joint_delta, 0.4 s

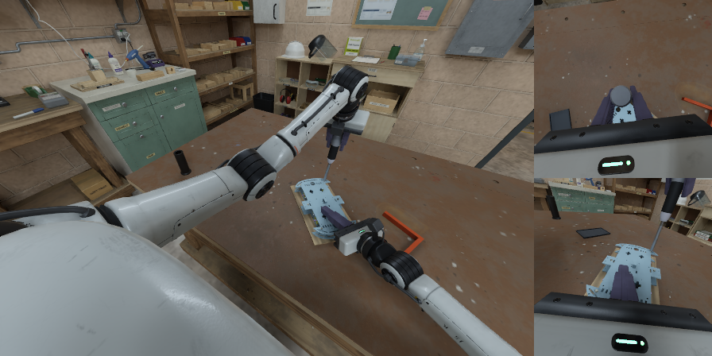R joints 43 26 -73 85 -138 11 7, 564 79 54, 54 77 -34, 82 -57 0, 0. L joints 70 -3 -22 51 10 -91 22, 728 136 213, 48 3 -88, 7 -100 0, 34. Torso joints 343. Base. Head 33 43. Camera 138 45 558, 61 40 -68, 54 -84 0

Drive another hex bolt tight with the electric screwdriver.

R502499495496503504500501 L496500500495500506500490 B500500500
